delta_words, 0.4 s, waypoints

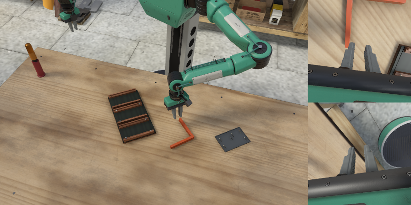R -495 962 1389, 0 100 0, 68 0 74, 18. L 119 1034 773, 10 98 -16, -92 3 -39, 20. Base. Camera 1122, 0 77 64, 100 0 0

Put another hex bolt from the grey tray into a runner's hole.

R right 0 L right 144 down 8 near 28 tipnear 19 ccw 1 tipright 8
